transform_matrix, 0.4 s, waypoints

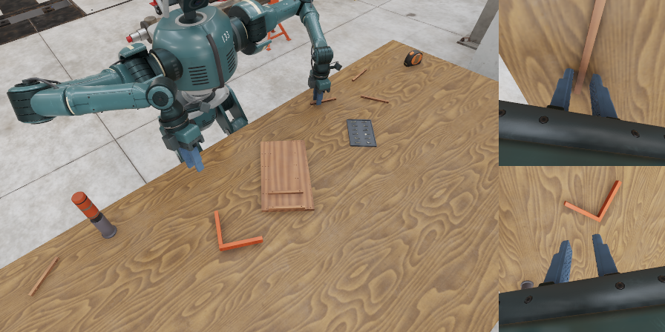R 399 -258 246, 29 0 -96, 93 23 28, 30. L 243 403 21, -1 1 -100, 91 -41 -1, 24. Base. Camera 926 -431 851, -54 35 -76, 62 78 -7
right matrix: -0.225 0.931 0.289 0.399 0.972 0.234 0.001 -0.258 -0.067 0.281 -0.957 0.246; gripper: 0.030
left matrix: 0.409 0.913 -0.010 0.243 0.913 -0.409 0.009 0.403 0.004 -0.013 -1.000 0.021; gripper: 0.024
base: 0.000 0.000 0.000

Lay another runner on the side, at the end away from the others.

right matrix: -0.225 0.931 0.289 0.399 0.972 0.235 0.000 -0.258 -0.068 0.281 -0.957 0.246
left matrix: 0.409 0.912 0.001 0.241 0.912 -0.409 0.002 0.403 0.003 0.000 -1.000 0.013
